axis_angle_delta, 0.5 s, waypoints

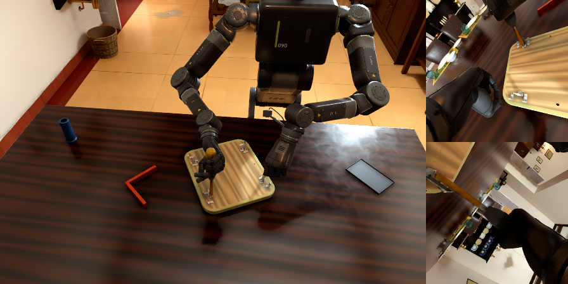R 661 -300 187, 86 -50 -9, 49 87 -6, 0, tips 12 53 118, 19 48 125, 5 37 118, -10 39 73, -22 37 70. L 543 -69 100, 0 0 -100, -87 50 0, 0, tips 18 -41 106, 20 -51 108, 7 -44 68, -10 -42 60, -21 -40 54. Base. Camera 1299 -185 943, -73 -8 -68, -11 99 -1

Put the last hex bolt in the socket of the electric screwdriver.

right position: -0.3 0.0 0.1; rotation: 0.99 -0.06 -0.14 0.2; thumb: 0.3 1.2 -0.6; index: 0.0 -1.4 -0.6; middle: 0.0 0.1 0.1; ring: 0.0 0.1 -0.7; little: 0.1 0.2 -1.1
left thumb: 0.0 -0.2 0.0; index: 0.0 0.3 -0.2; middle: 0.0 0.0 0.0; ring: 0.0 0.0 0.0; little: 0.0 0.0 0.0
base: 0.0 0.0 0.0
